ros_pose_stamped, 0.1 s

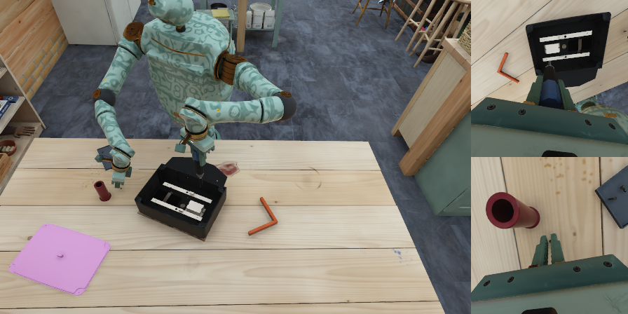R 544 -57 37, 19 -27 -94, -82 -58 0, 8. L 444 310 320, 0 0 -100, -26 -97 0, 27. Base. Camera 966 694 1083, -59 -28 -76, -47 88 4
right_pose: {position: {x: 0.5443, y: -0.0570, z: 0.0373}, orientation: {x: 0.875, y: -0.454, z: 0.147, w: 0.078}}
right_gripper: {position: 0.0077}
left_pose: {position: {x: 0.4442, y: 0.3100, z: 0.3196}, orientation: {x: -0.992, y: 0.129, z: -0.001, w: 0.001}}
left_gripper: {position: 0.0272}
base: {forward: 0.0000, left: 0.0000, turn_left: 0.000}

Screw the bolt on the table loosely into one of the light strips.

right_pose: {position: {x: 0.5457, y: -0.0590, z: 0.0268}, orientation: {x: 0.883, y: -0.439, z: 0.148, w: 0.076}}
right_gripper: {position: 0.0089}
left_pose: {position: {x: 0.4440, y: 0.3098, z: 0.3205}, orientation: {x: -0.992, y: 0.128, z: -0.002, w: 0.002}}
left_gripper: {position: 0.0004}
